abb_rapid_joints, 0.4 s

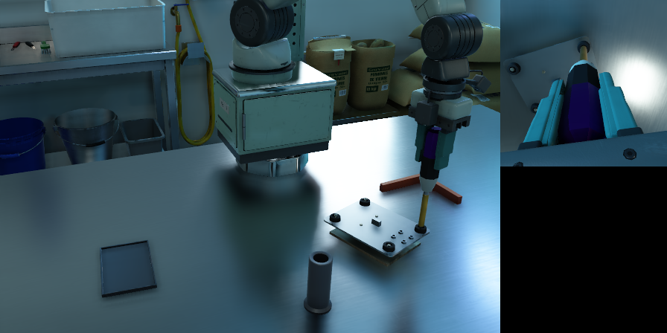R joints -32 40 -18 101 18 41 80, 471 125 956, 1 0 -100, 97 24 1, 32. Camera 1160 -483 1364, -84 30 -44, 34 94 -1
MoveAbsJ [-31.6,39.9,-18.4,101.4,18.0,41.2,79.6], vmax, fine, tool0;
g_MoveTo 32.3;

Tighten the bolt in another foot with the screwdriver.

MoveAbsJ [-31.8,39.3,-18.7,101.6,17.7,42.0,79.9], vmax, fine, tool0;
g_MoveTo 0.0;
